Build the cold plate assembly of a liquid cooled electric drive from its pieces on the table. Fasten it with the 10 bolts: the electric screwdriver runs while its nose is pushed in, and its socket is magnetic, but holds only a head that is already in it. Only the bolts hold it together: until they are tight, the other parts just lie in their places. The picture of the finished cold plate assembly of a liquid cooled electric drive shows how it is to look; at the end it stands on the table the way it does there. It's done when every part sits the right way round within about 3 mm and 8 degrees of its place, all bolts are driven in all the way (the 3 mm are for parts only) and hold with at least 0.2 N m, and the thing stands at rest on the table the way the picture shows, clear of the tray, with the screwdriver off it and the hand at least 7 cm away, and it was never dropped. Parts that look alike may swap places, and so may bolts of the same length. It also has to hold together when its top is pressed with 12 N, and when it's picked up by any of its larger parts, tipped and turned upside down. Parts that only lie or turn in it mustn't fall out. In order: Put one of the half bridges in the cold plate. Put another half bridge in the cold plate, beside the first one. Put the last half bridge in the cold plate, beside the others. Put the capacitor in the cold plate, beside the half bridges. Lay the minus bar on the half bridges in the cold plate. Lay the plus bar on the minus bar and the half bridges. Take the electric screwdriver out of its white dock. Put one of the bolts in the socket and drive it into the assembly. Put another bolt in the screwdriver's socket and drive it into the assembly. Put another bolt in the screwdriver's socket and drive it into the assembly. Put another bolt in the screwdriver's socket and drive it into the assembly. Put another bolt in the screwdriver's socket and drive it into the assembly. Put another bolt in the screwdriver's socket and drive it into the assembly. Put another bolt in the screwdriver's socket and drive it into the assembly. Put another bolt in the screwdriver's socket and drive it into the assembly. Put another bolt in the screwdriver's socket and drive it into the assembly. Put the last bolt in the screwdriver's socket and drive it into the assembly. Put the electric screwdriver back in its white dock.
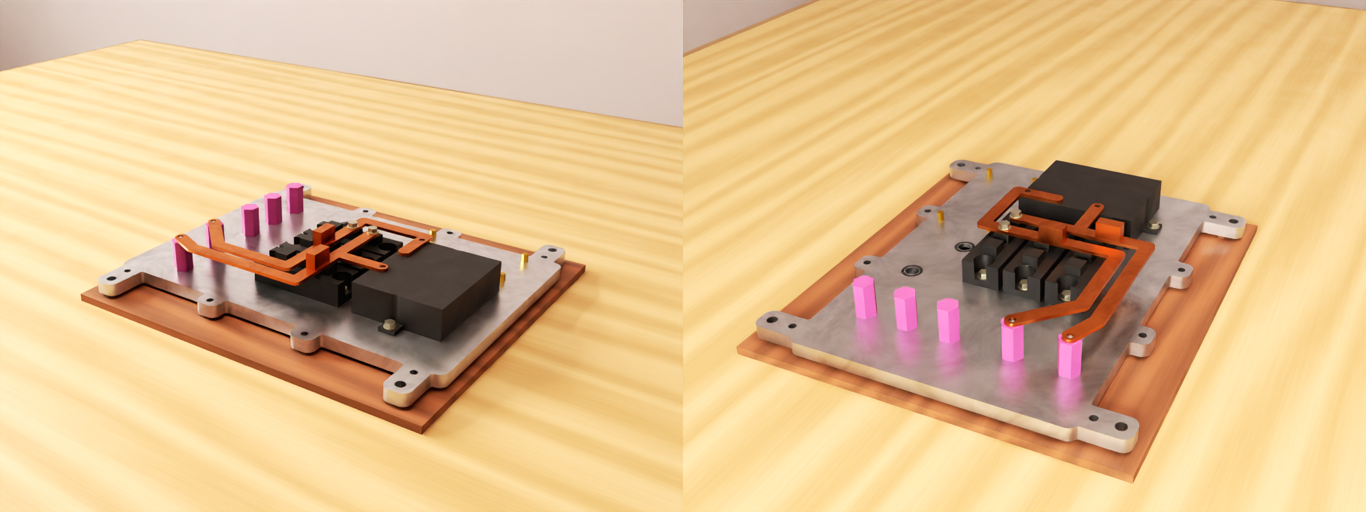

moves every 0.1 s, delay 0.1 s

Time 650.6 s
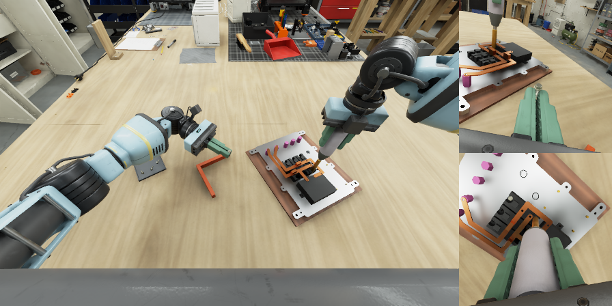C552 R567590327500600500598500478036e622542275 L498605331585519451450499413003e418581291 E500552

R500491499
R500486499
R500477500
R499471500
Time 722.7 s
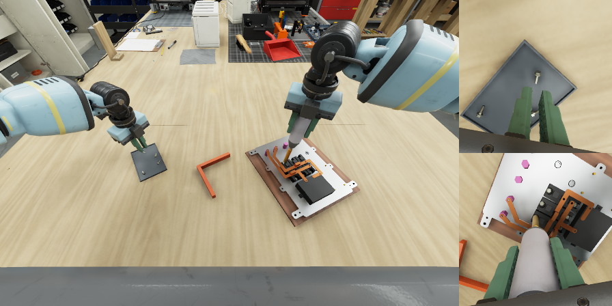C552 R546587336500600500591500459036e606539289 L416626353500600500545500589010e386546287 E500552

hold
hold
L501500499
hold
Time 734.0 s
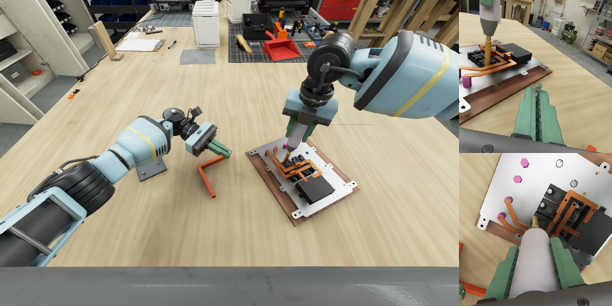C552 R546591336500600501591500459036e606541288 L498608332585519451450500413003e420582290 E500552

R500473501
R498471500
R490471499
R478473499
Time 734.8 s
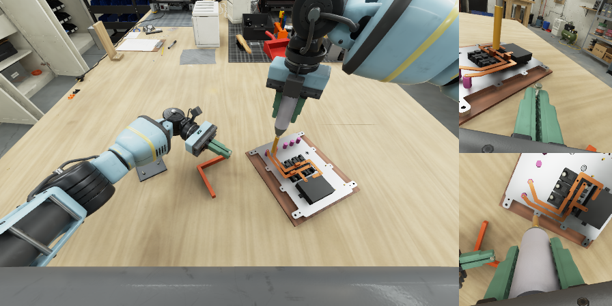C552 R525571334500600501591500459036e592531296 L498608332585519451450500413003e420582291 E500552

R455485494500501500500 Le496499502
R454485496
R456490497e461491507
R459490498 Le500499500
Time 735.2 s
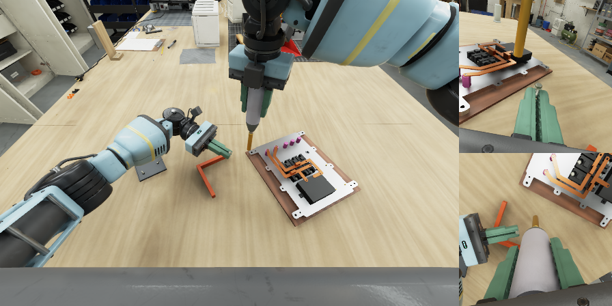C552 R508565333500600500591500458036e575526300 L498607332585519451450500413003e419581291 E500552

R470498498
R482504498
R491502499
R497504499
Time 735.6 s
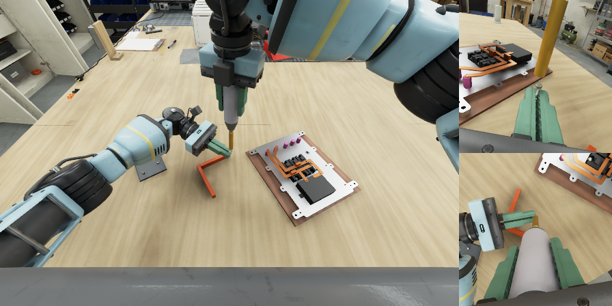C552 R498566332500600501591500458036e567526301 L498607332585519451450500413003e419581291 E500552

R500503500
R501501500
hold
hold
hold
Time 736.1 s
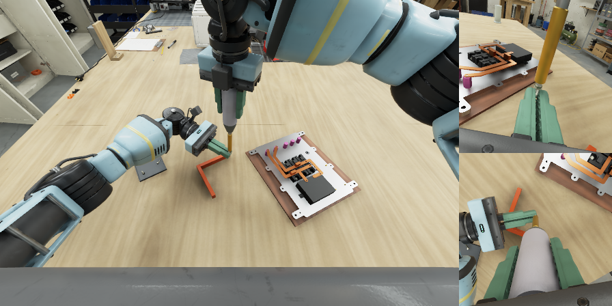C552 R498566332500600501591500458036e567526301 L498607332585519451450500413003e419581291 E500552

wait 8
L500499500
L500497500
L499496501
L499496501
L500497501500502500500
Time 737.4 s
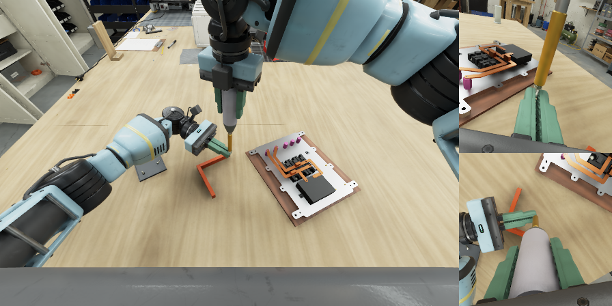C552 R498566332500600501591500458036e567526301 L498605332585519451450500413003e419581291 E500552

L501497500500506500500
L501497500500509500500
L500498500500509500500
R500499499499500500500 L500499500500507500500
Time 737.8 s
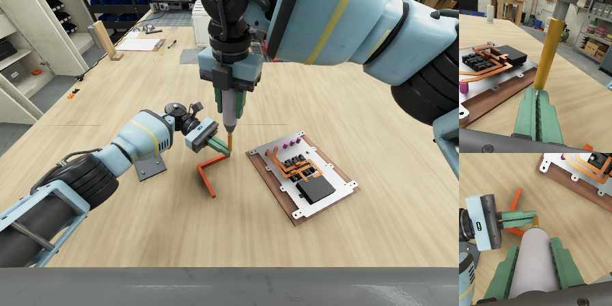C552 R498566332500600501591501458036e567526301 L498605332579519442441500419003e427577294 E500552

R500499499
hold
hold
hold
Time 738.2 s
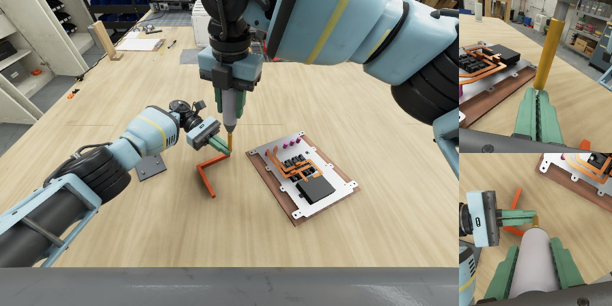C552 R498566332500600501591501458036e567526301 L498604332577519439438500421002e431576295 E500552

hold
hold
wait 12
L500500500500500500515
L500500500500500500510
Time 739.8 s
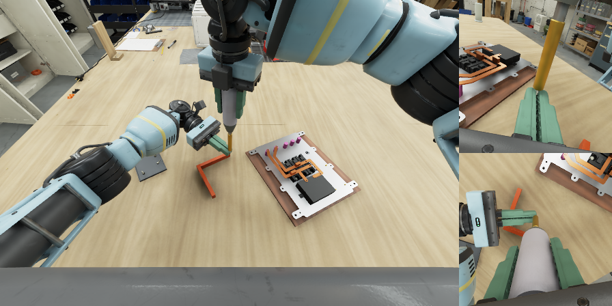C552 R498566332500600500591500458036e567526301 L498604332577519440438500421012e430576295 E500552

hold
L500500499
L497501501
L491502506
R503499499 L482503509505501502500
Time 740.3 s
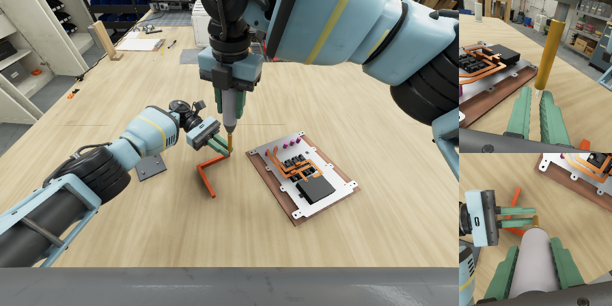C552 R498566332500600500591500458036e567526301 L497605333577519440438500421012e432575295 E500552

R509500496 L470507508516503505500
R518500491 L459509506526505507500
R528500486e533499495 L455509503532508508500
R536501483 L455509502534511510500
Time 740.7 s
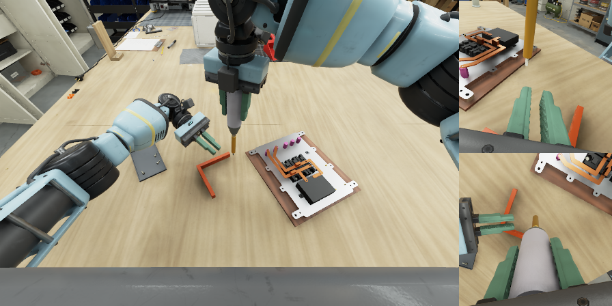C552 R506567328500600501591500458036e576527299 L481608336570545445432520430012e416571295 E500552

R541502481 L456509502533514511500
R544504480 L456510502532516512504
R545503480 L454510502531517514500
R545503480 L453509502529519515500
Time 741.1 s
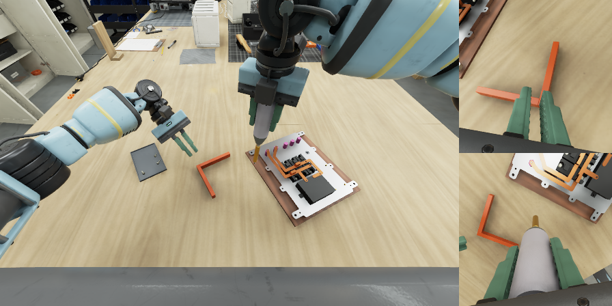C552 R524569320500600501591501458036e595529294 L461613337548579463414533461016e398565290 E500552

R546503479 L453508501527520516497
R546504479 L454508501525521517500
R543505480 L455511501522522518500e476486487
R539506482 L459514502519521518500
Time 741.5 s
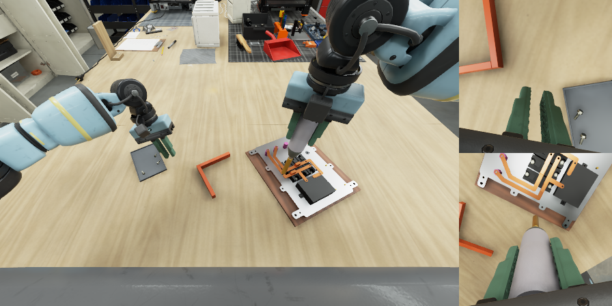C552 R543571311500600501591501458036e613532283 L441617338517598486402517502013e385559284 E500552

R532510485 L469519501514516515500
R523516490e520506481 L480521500509510510500
R511520495 L491520501504505505500
R503520499 L497515501
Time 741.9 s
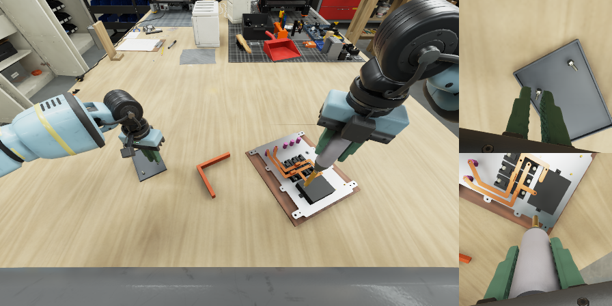C552 R553576306500600500591500458036e622535274 L432624338501600500402501520013e381559281 E500552

R500520500 L500507501
R500518500
R500511500
R500505500
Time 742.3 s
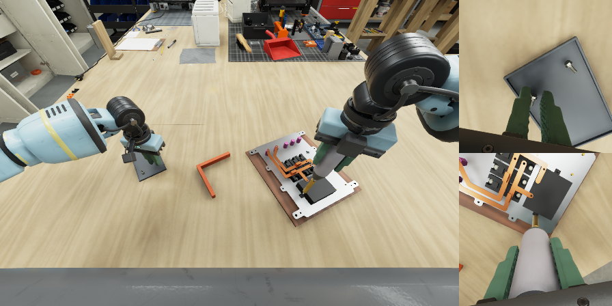C552 R553585306500600500591500458036e623538274 L432626338500600500402500520013e381560281 E500552

R500504499
R500503499
hold
hold
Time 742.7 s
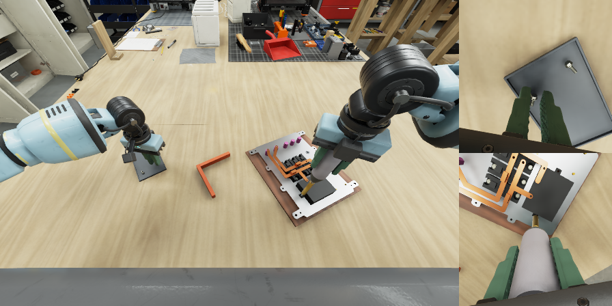C552 R554586306500600500591500458036e623539274 L432626338500600500402500520013e382560281 E500552

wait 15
R500500500 L500501500
R500501501 L500503500
R500503501 L500505500
R500503501 L500505501500499500500
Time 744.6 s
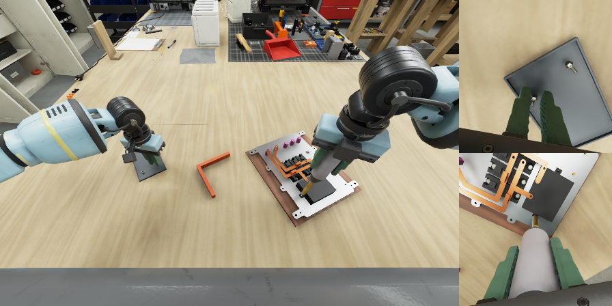C552 R554587306500600500591500458036e623539274 L432627338500600500402500520013e382560281 E500552

R501502500 L500505501
L500505500
R500499499 L500505500
L500503500
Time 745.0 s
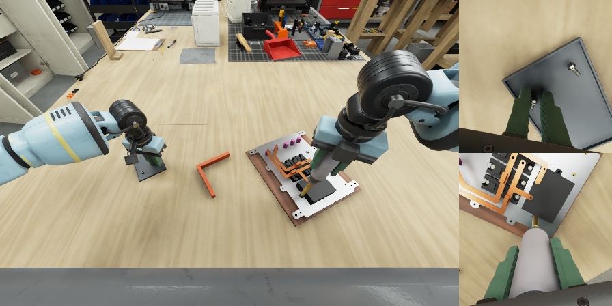C552 R554588306500600500591500458036e623540274 L432629338500600500402500519013e382561281 E500552

hold
hold
L500500500500499500495
hold
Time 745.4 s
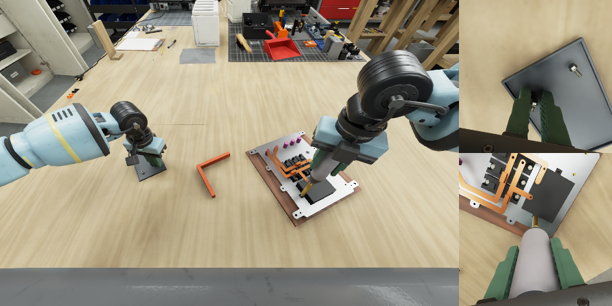C552 R554588306500600500591500458036e623540274 L432630338500600500402500518009e382562281 E500552

L500500500500500500500
hold
L500500500500500500497
L500500500500500500506
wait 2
L498500498
L495500496
L492500495
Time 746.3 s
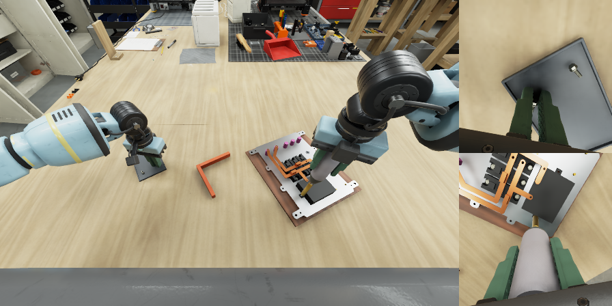C552 R554588306500600500591500458036e623540274 L431630338500600500402500519008e381561280 E500552

L491499495
L494499497
L497500499
L499500499500500500514
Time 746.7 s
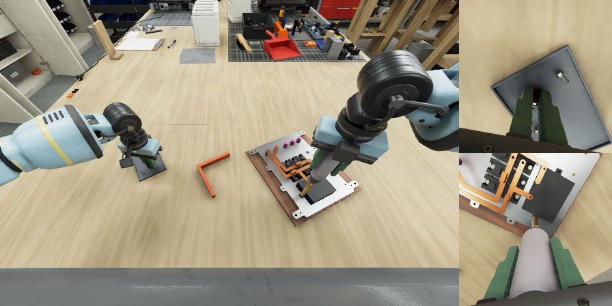C552 R554588306500600500591500458036e623540274 L428630336500600500402500519008e379561278 E500552

L500500499500500500504
hold
hold
hold
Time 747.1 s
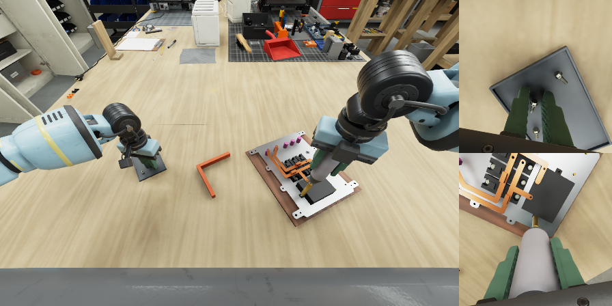C552 R554588306500600500591500458036e623540274 L428630336500600500402500519012e379561278 E500552

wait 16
R500499500 L500500501
R500501500 L500500504
R499503500 L501500507
R500503500 L502500508500499500500
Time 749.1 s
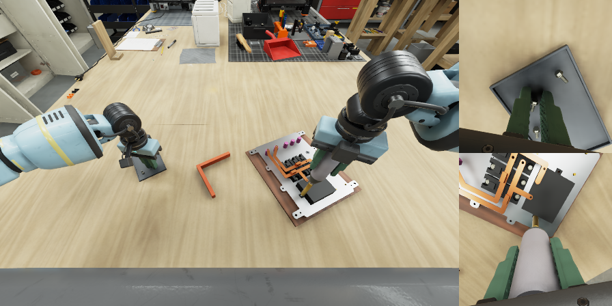C552 R554589306500600500591500458036e623540274 L429630337500600500402500519012e380561279 E500552

R500503500 L502499508
R500503500 L501499508
R500504500 L501499507500500500503
R500505500 L500502505
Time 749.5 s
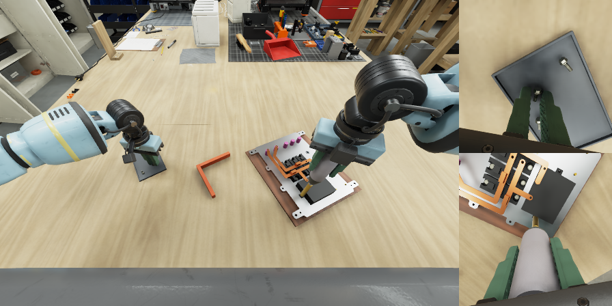C552 R554590307500600500591500458036e623541274 L429630341500600500402500518015e383561281 E500552

R500505499 L500504502500500500495
hold
R500504500
L500501500500500500490
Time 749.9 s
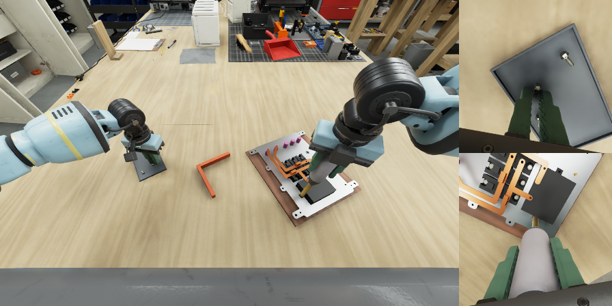C552 R554590306500600501591500458036e623541274 L429630342500600500402500518010e383562282 E500552

R500504500
hold
R500504500
hold
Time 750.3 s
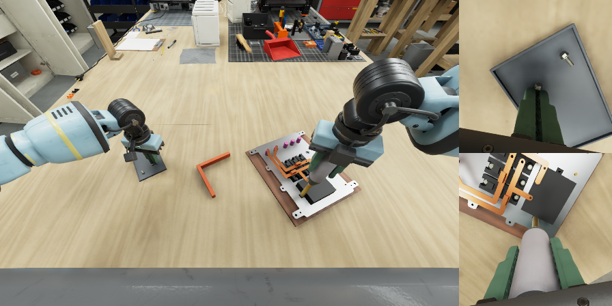C552 R554591306500600500591500458036e623541274 L429630342500600500402500518003e383562282 E500552

hold
hold
L501498500
L501492500
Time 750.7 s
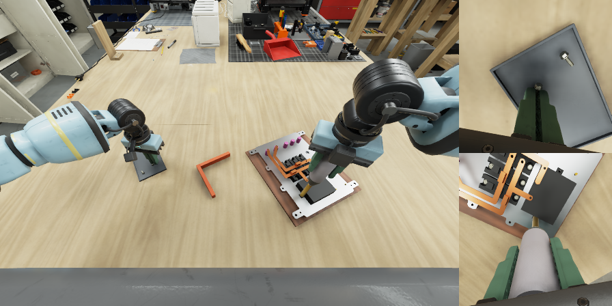C552 R554591306500600500591500458036e623541274 L429630342500600500402500518003e383562282 E500552

L500488500
R500504500 L500488500
L501493500
R500504500
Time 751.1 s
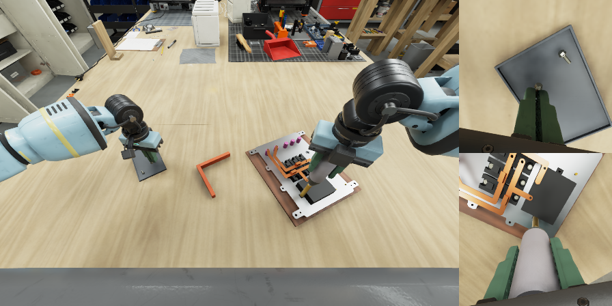C552 R554591307500600500591500458036e623541274 L429626342500600500402500518003e382560282 E500552

R500504500 L500500500
hold
R500504499
R500504500
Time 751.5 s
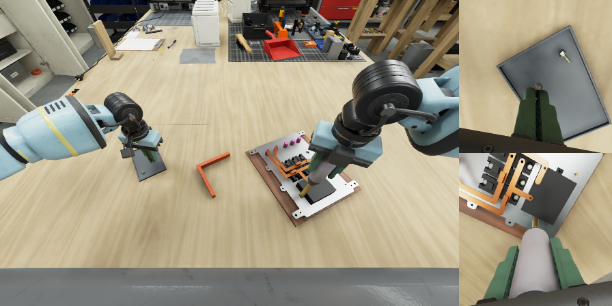C552 R554591306500600500591500458036e623541274 L430626341500600500402500518003e382560281 E500552

R500504500
R500504500
hold
R500504500
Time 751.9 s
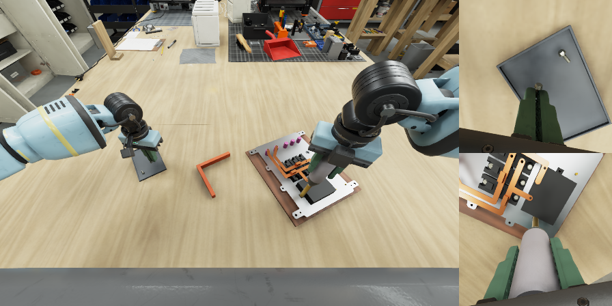C552 R554591306500600500591500458036e623541274 L430626341500600500402500518003e382560281 E500552

hold
R500504500
hold
hold
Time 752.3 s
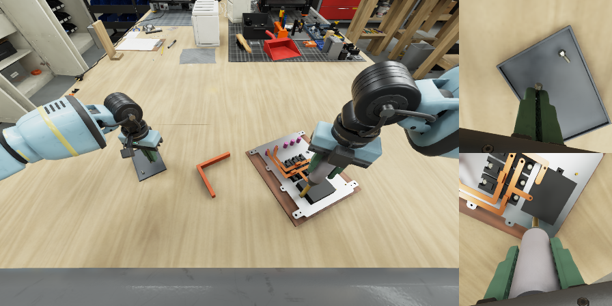C552 R554592306500600500591500459036e623542274 L429626341500600500402500518003e382560281 E500552

hold
hold
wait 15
L500499501e501496500
R500499500 L501493501500499500500
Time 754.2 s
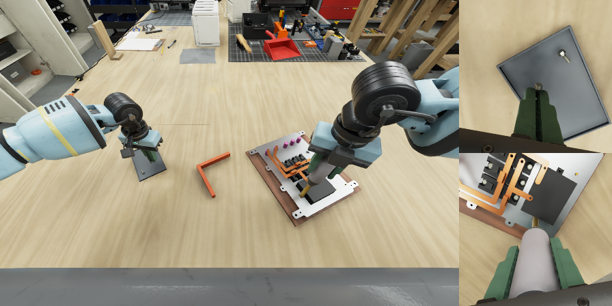C552 R554592307500600500591500458036e623542274 L429626342500600500402500518003e382560282 E500552

R500494500 L503486501499498498500
R500488500 L515483499494491492500
R500481500 L530482498488483484500
R499473500 L541486496483478480500
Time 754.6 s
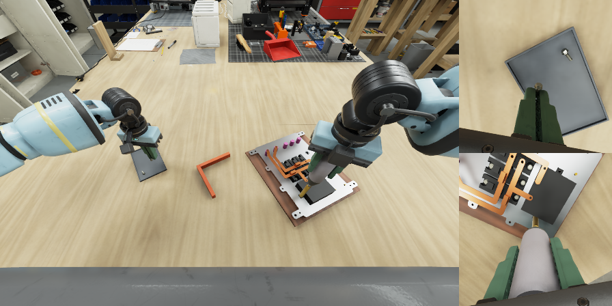C552 R554588307500600500591500458036e623540274 L436620341513599492401513504003e384559283 E500552

R498468501 L545492495480476479500
R489469505500501500500 L546495495478476479500
R478473509500502500500 L547495494476477480500
R467479514500503500500 L547494494473479482500
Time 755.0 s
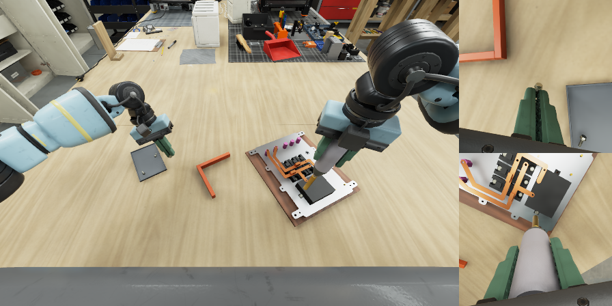C552 R550577308500600500590500457036e618535279 L453617340543586474412534467003e392566287 E500552

R460484518500504500500e464486528 L548493495471481483500
R456487521500505500500 L549494494469483484500
R455488522501505500500 L549494494469484485500
R454490520501505500500 L548495492467487486500e532523505
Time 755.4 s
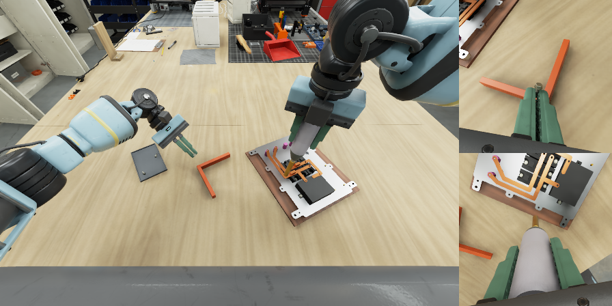C552 R533571316500600500587500451036e601531291 L474615337571557458435529430003e407575291 E500552

R455488519501505500500e455489519 L546492492467490487500
R455489519500505500500 L541492492472493490500
R455488520501505501500 L535491493480495492500
R459493518500504500500 L523494493489497496500
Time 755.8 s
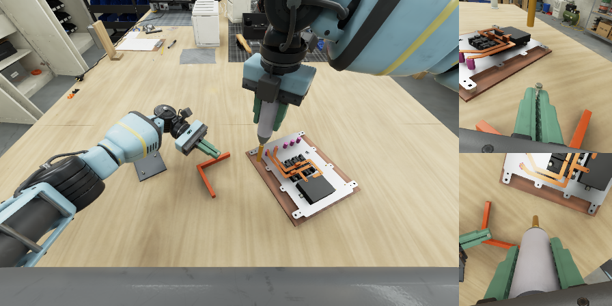C552 R511565326500600500583500444036e581526298 L495610333585520450449502414003e420581291 E500552

R464494516500503500500 L512494495496499498500
R472499512501502500500 L505494497
R482504508 L503496498
R492506505 L501497500
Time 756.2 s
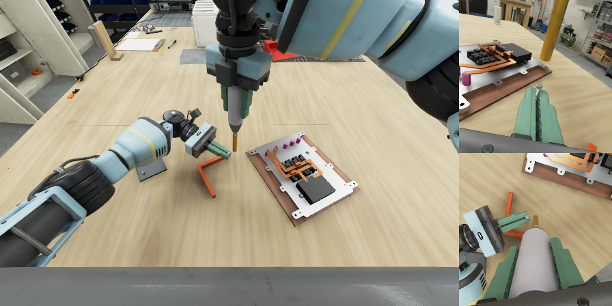C552 R499564331501600500581500441036e568525300 L498608332585517451450499413003e420582291 E500552

R498505502 L500499500
hold
R500500500 L500499500
hold
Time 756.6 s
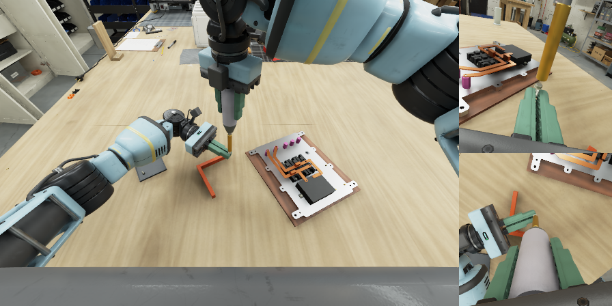C552 R498566332500600501581500441036e567525301 L498607332585517451450499413003e420582291 E500552

hold
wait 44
L500499499
L500498499
L499496499
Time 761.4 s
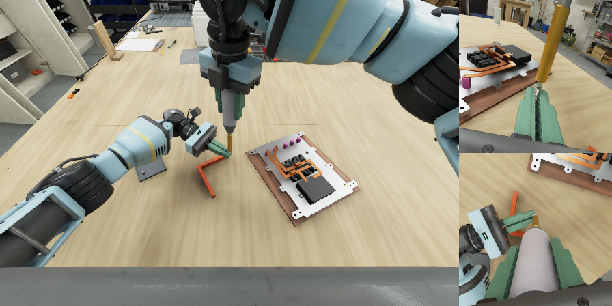C552 R498567332500600501581500441036e567526300 L498607332585517451450499413003e419582291 E500552

L500495500
L500495500500502500500
L500496500500506500500
L500497500500509500500
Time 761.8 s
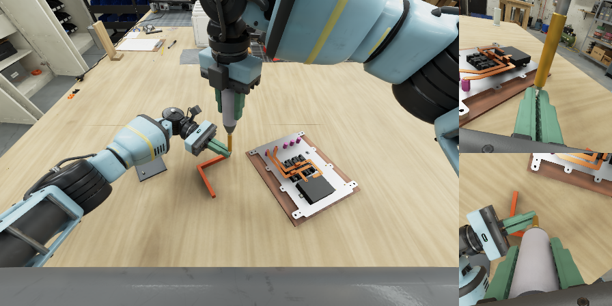C552 R498566332500600501581500442036e567525301 L498605332583517447447499415003e421580292 E500552

L501498500500511500500
L500500500500509500500
L500499500500505500500
hold
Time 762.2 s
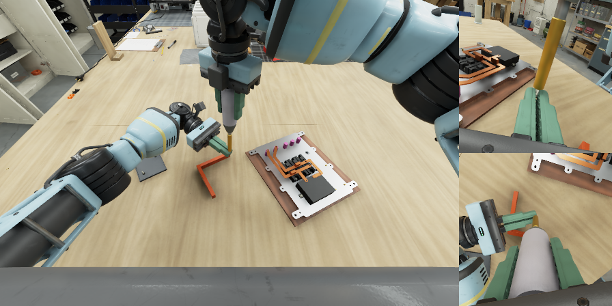C552 R498566332500600501581500441036e567525300 L498605332576517438437499422003e433575295 E500552

hold
hold
L500500500
hold
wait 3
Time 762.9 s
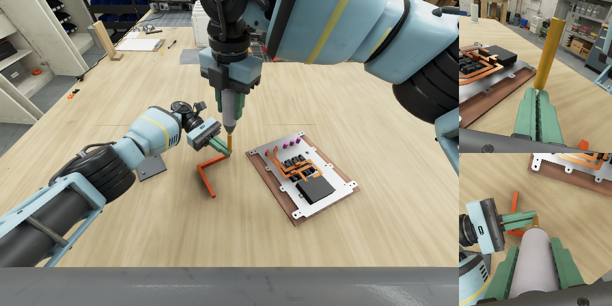C552 R498566332500600501581500441036e567526300 L498605332576517437437499423003e433575295 E500552

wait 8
L500500500500500500514
L500500500500500500509
hold
hold
L497500502
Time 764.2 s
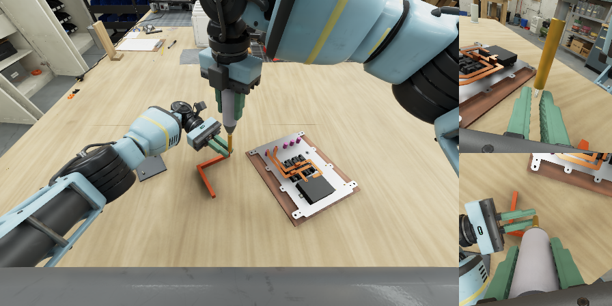C552 R498567332500600501581500441036e567526300 L498605332576517437437499423012e433575295 E500552

L492502506
R504499499 L482504508503500503500
R513500499 L470505507508500509500
R523501497 L462507503512500513500
